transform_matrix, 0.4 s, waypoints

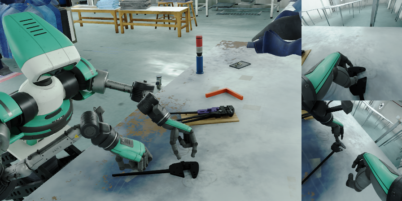R 646 -132 115, -7 9 -99, 80 61 0, 9, tips 17 30 106, 18 64 108, 6 44 74, -10 40 66, -22 39 59. L 716 69 58, 30 -36 -88, -76 -64 0, 20, tips 15 -23 124, 15 -71 126, 7 -44 74, -10 -40 66, -21 -39 59. Base. Camera 1145 -753 720, -50 75 -43, 85 52 -9
right matrix: -0.601 0.796 -0.072 0.646 0.791 0.605 0.091 -0.132 0.116 -0.002 -0.993 0.115; gripper: 0.009; thumb: 0.017 0.030 0.106; index: 0.018 0.064 0.108; middle: 0.006 0.044 0.074; ring: -0.010 0.040 0.066; little: -0.022 0.039 0.059
left matrix: 0.569 -0.765 0.302 0.716 -0.675 -0.644 -0.359 0.069 0.470 0.001 -0.883 0.058; gripper: 0.020; thumb: 0.015 -0.023 0.124; index: 0.015 -0.071 0.126; middle: 0.007 -0.044 0.074; ring: -0.010 -0.040 0.066; little: -0.021 -0.039 0.059
base: 0.000 0.000 0.000

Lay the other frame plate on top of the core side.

right matrix: -0.871 0.488 -0.064 0.633 0.485 0.873 0.055 -0.100 0.083 0.017 -0.996 0.099; thumb: 0.018 0.030 0.107; little: -0.021 0.039 0.060
left matrix: 0.552 -0.781 0.292 0.704 -0.690 -0.624 -0.366 0.086 0.469 0.001 -0.883 0.036; gripper: 0.019; thumb: 0.016 -0.022 0.124; index: 0.015 -0.071 0.125; little: -0.020 -0.039 0.059
